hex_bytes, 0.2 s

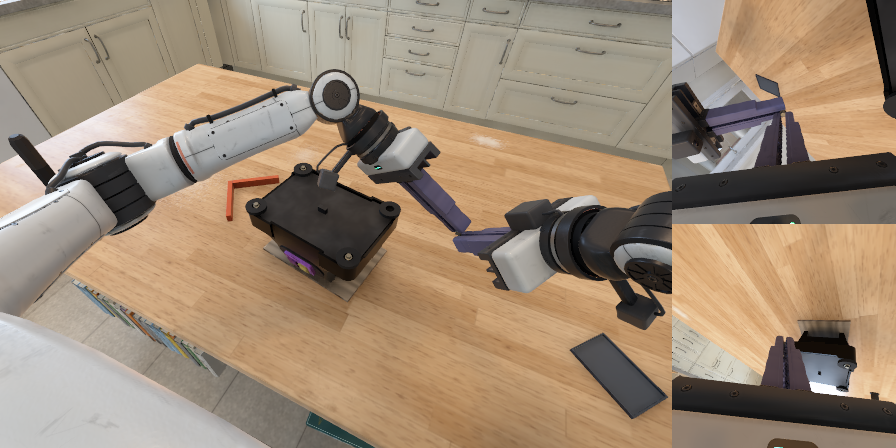R 198 377 315, -21 75 63, -85 18 -50, 4. L 184 358 338, 73 63 -26, -30 64 70, 7. Base. Head 25 47. Camera 560, 0 73 68, 100 0 0

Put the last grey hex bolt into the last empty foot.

7FE800805800800800E0D800800800800800800FFF800800800800800
